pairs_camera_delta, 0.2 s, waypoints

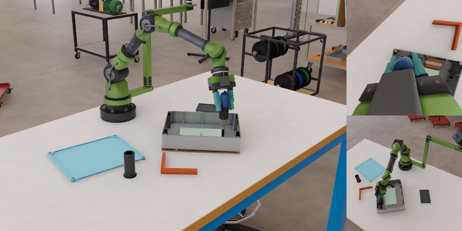R 199 -31 1664, 13 99 -7, -96 11 -24, 42. Camera 803, 0 -92 -39

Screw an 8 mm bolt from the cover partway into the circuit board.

position x=+0 y=+1 z=+2 grip=-10
